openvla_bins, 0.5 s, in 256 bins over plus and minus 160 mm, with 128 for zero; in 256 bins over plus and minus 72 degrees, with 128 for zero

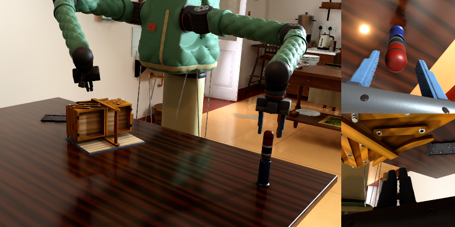R -364 -114 1826, -3 56 83, -98 14 -12, 6. L 349 64 1426, -5 96 27, 92 15 -35, 59. Camera 631, 5 -96 -27

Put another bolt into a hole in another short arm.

146 162 112 127 139 144 1 127 128 128 128 128 128 137
